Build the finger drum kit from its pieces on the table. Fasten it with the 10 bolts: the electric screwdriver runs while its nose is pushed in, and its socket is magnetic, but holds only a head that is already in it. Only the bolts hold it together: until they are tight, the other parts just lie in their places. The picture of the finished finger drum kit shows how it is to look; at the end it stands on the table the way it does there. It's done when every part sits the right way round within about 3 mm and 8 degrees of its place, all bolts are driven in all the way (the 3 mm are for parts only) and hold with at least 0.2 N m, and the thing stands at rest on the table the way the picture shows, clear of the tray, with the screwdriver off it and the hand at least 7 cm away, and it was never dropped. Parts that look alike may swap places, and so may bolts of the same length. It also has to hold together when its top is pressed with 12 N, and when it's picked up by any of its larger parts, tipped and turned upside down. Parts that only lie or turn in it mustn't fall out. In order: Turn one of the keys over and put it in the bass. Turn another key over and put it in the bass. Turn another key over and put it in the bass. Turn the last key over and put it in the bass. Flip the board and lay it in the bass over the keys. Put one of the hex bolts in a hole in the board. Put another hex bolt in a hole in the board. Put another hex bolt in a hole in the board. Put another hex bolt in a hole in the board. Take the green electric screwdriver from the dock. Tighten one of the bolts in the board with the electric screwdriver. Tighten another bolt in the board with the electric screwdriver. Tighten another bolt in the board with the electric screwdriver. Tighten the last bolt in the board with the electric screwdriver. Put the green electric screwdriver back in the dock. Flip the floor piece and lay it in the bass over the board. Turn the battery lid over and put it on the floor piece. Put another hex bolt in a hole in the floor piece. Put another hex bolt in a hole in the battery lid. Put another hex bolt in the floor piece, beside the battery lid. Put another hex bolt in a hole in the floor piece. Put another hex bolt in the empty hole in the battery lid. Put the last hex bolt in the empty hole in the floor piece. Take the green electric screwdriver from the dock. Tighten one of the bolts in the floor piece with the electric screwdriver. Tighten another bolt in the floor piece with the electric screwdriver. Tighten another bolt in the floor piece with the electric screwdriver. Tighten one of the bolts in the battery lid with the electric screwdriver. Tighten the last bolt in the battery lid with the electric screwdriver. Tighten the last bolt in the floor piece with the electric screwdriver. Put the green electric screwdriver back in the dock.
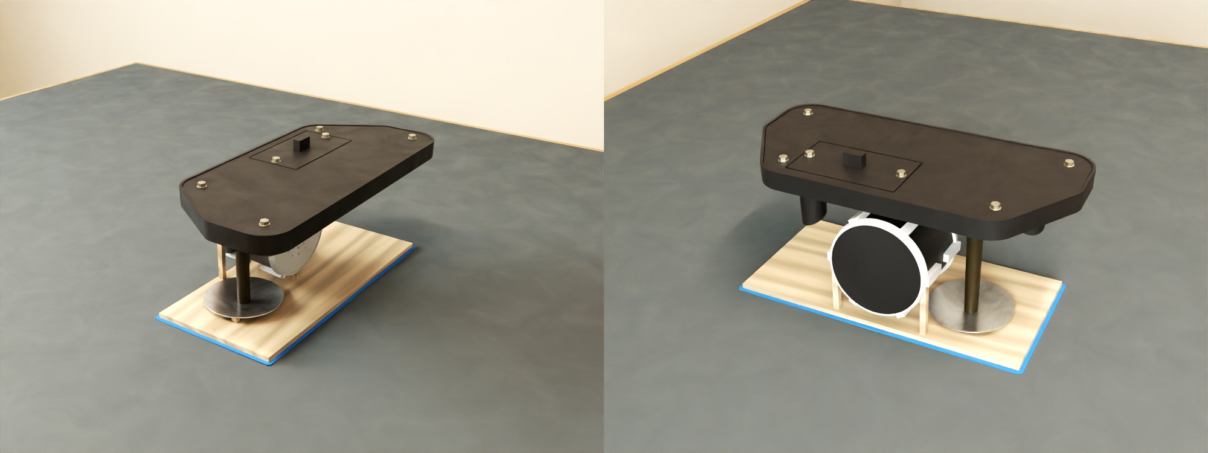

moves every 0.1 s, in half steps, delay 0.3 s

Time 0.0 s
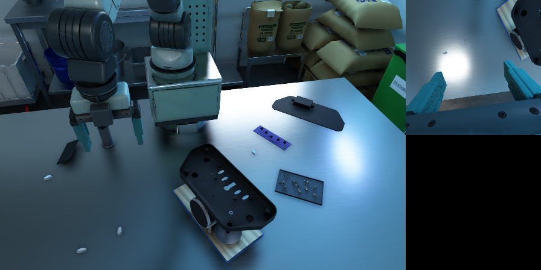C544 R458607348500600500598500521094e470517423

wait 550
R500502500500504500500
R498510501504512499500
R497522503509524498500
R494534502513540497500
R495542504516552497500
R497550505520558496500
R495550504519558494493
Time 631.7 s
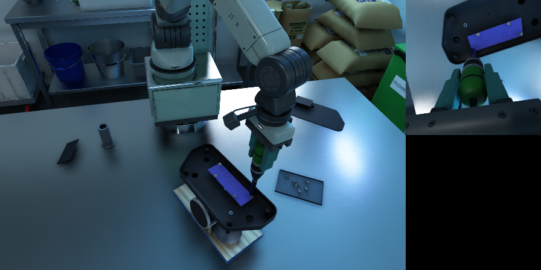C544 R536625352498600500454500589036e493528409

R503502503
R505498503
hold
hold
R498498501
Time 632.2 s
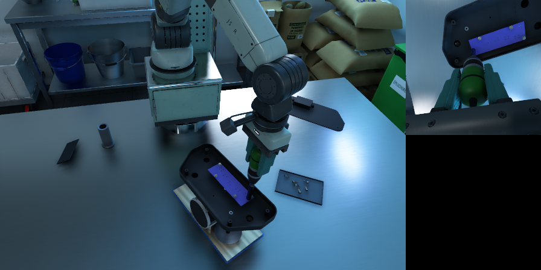C544 R535627351498600499454500589036e493528408

R497498500
hold
hold
hold
hold
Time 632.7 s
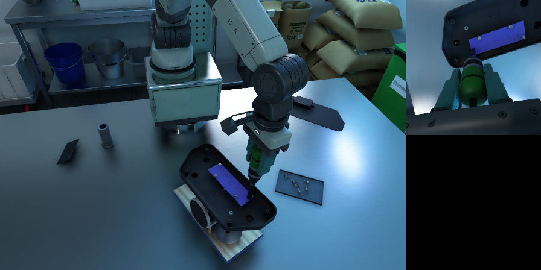C544 R536627352498600499454500589036e493528408

hold
R500492500
R501484502
R509472508
R519462516
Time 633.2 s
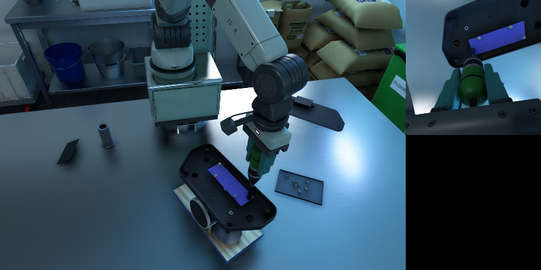C544 R535627352498600499454500589036e493528408

R519472516
R511494509
R505504503
hold
R500500500
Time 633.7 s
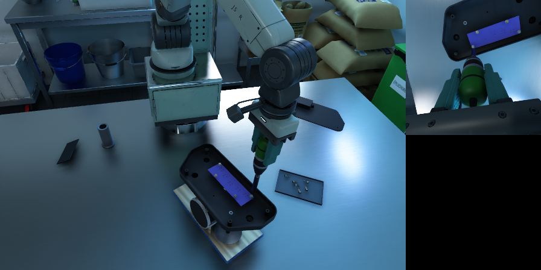C544 R538621354498600499454500589036e494526412

hold
hold
hold
hold
hold
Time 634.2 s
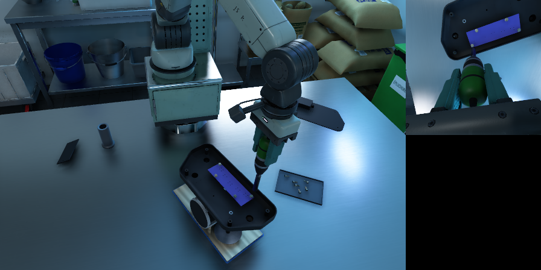C544 R539622355498600499454500589036e494526411

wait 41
R495504497
R486512493
R479518491
R478518490
R484514493
R492512496
R500506500
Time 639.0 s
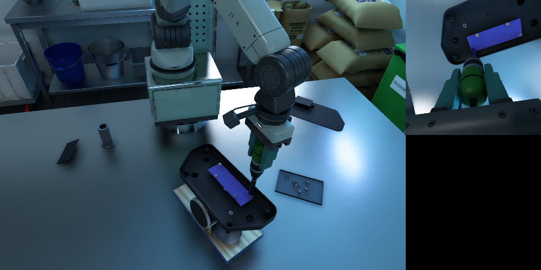C544 R536625353498600499454500589036e493527410

R506500500
R506496500
R501496502
R498496501
hold
